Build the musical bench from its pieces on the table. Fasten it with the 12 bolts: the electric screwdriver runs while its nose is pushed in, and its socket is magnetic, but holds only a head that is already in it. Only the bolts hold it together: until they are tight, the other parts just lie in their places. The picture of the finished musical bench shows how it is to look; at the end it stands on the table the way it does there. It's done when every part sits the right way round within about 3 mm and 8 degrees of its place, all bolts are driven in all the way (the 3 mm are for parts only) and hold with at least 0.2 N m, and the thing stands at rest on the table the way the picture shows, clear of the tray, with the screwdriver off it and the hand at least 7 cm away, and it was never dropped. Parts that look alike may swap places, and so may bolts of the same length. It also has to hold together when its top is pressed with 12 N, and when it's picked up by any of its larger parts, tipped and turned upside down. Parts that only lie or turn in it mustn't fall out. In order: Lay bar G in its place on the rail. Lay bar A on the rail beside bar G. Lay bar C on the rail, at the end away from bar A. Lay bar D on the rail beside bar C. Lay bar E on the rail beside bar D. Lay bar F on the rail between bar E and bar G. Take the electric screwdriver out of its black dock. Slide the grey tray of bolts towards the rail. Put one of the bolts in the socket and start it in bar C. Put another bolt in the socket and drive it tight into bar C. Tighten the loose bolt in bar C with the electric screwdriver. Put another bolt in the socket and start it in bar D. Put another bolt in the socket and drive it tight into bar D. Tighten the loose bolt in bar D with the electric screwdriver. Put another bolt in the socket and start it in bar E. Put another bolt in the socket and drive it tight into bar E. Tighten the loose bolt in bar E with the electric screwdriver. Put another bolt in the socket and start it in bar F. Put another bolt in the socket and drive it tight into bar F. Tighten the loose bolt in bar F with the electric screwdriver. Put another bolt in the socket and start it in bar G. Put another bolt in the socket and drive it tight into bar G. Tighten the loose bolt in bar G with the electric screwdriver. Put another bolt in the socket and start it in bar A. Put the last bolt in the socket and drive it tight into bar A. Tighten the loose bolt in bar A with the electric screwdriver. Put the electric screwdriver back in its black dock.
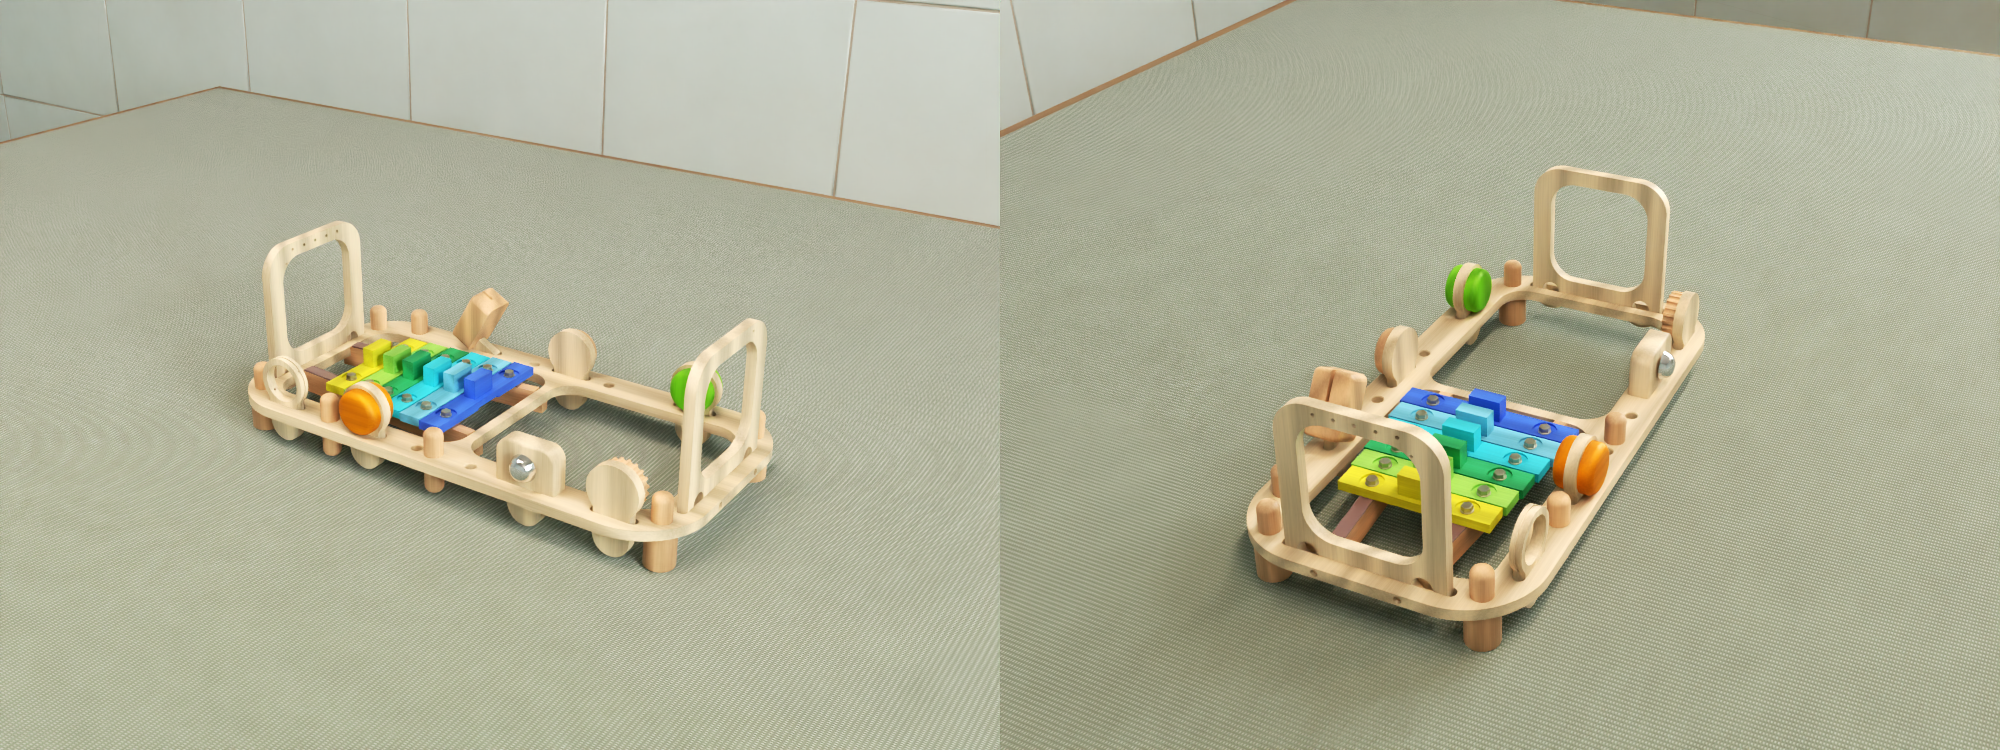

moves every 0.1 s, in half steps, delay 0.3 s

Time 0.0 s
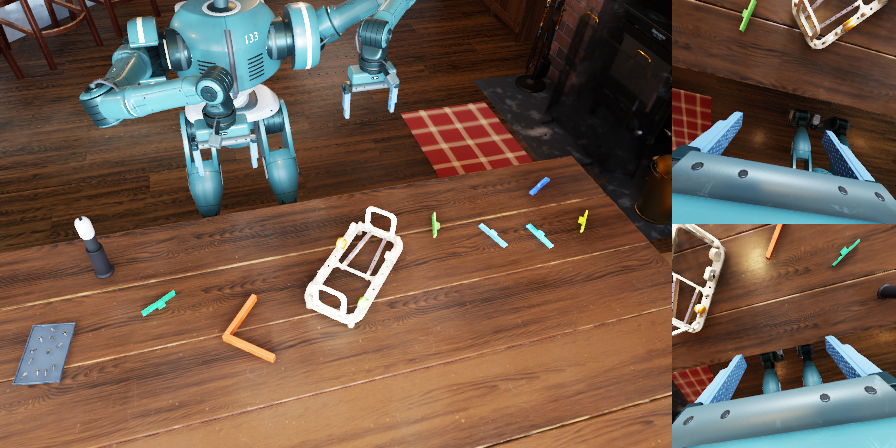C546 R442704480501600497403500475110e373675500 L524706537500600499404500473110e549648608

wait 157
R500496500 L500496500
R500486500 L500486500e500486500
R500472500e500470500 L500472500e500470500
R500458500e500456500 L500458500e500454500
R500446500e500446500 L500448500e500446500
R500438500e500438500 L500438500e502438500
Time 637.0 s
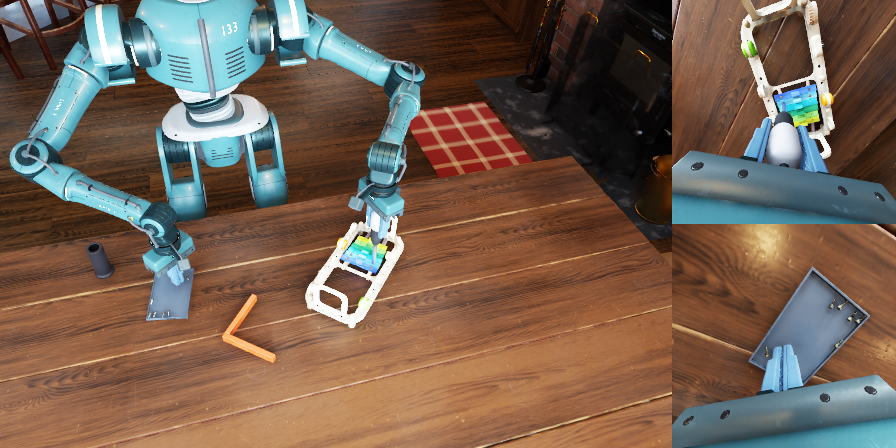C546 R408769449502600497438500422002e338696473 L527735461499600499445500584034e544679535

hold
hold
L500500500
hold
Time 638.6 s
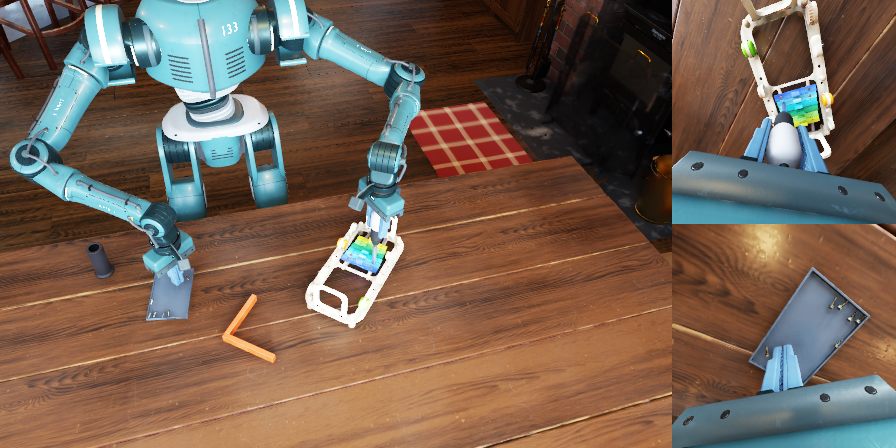C546 R408769449502600497438500422002e338696473 L527735461499600499445500584034e544679535

hold
hold
hold
hold
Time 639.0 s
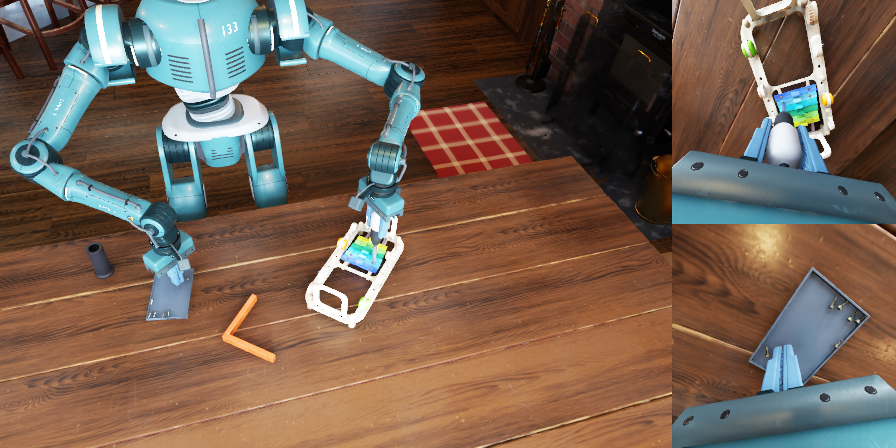C546 R408769449502600497438500422002e338696473 L527735461499600499445500584034e544679535

hold
L500500500500490500500
L500500500500476500500
L500500500500466500500
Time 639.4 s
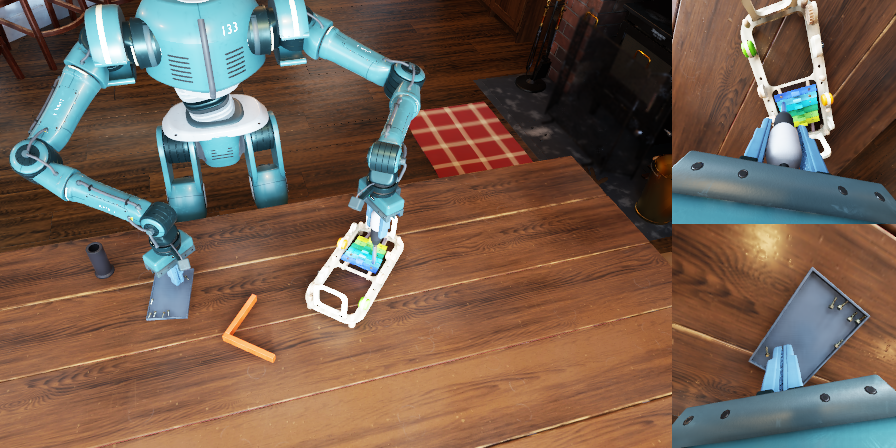C546 R408769449502600497438500422002e338696473 L527735461499600499445500584034e544679535

L500500500500462500500
L500500500500462500500
L500500500500462500500
L498500500500462500500
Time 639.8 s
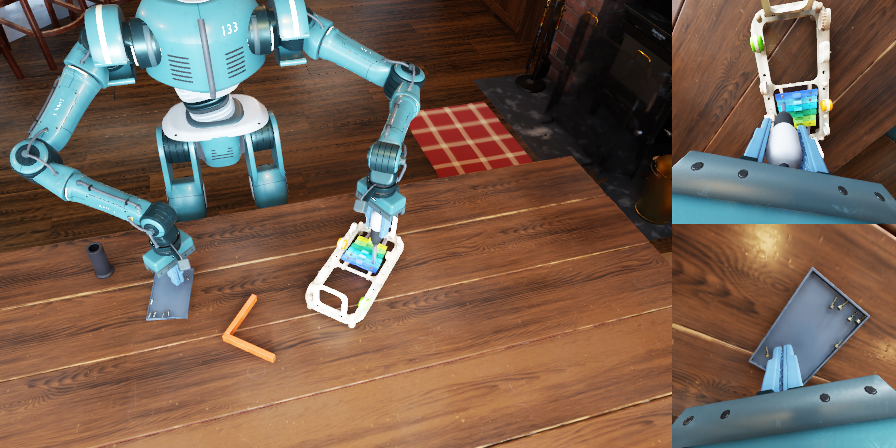C546 R408769449502600497438500422002e338696473 L527735461499600499431500572034e544679535

L498500500500462500500
L502498500500462502500
L502496500500462502500
L500498500500462500500
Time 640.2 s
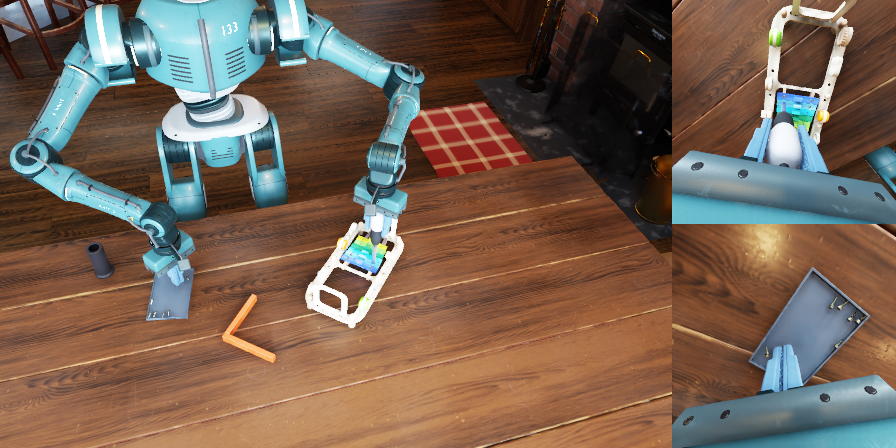C546 R408769449502600497438500422002e338696473 L527736461500600499414500550034e544680535

L500498500500462500500
L498498500500462500500
L498496500500462500500
L498496500500464500500
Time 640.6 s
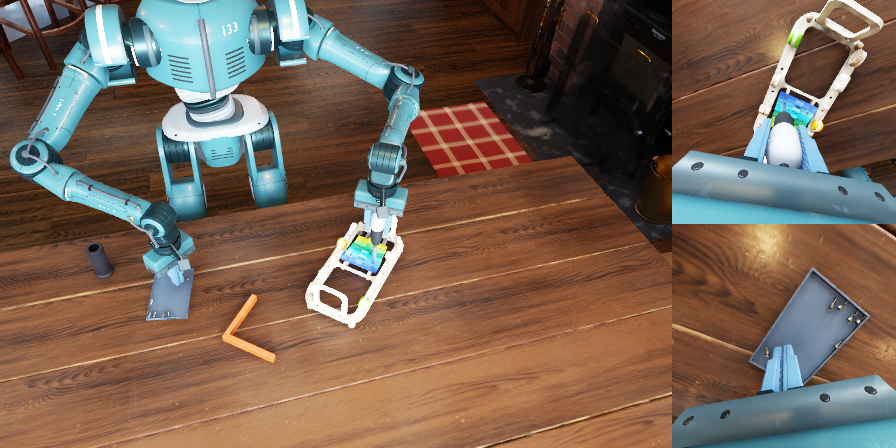C546 R408769449502600497438500422002e338696473 L528736460500600499403500524034e544681535

L500498500500462502500e500496498
L498498500500462500500
L498496500500462500500
L498498500500472500500
